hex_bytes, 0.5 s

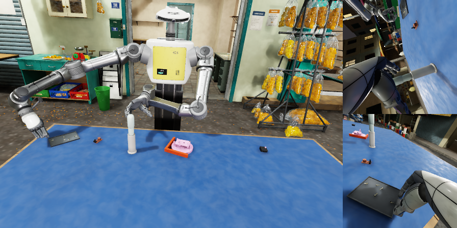R -654 584 882, 22 95 22, 62 4 -78, 0, tips 18 40 122, 19 62 124, 7 47 80, -11 43 71. L -150 466 924, 37 34 -87, 91 7 41, 104, tips 9 10 133, 25 -113 135, 7 -112 136, -11 -113 131. Base. Camera 628, 2 43 90, 100 -5 0

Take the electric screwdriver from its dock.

800800800800800800FFF8008008008008008008008008008008008007F162289A988507A63000800800800800800800800800800800800800800800800
